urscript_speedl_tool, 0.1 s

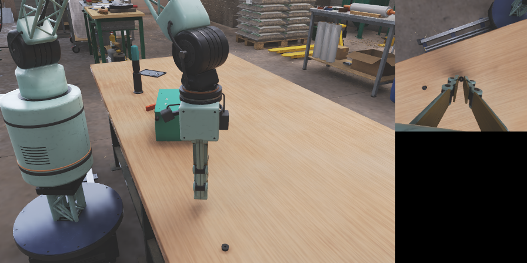R 9 479 617, 1 100 0, 6 0 100, 15. Base. Camera 538, 0 46 89, 100 0 0

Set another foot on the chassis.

speedl(in_tool([0.072, 0.176, -0.089, -0.05, -0.03, -0.22]), a=5)
rq_move(241)
set_base([0.000, 0.000, 0.00])
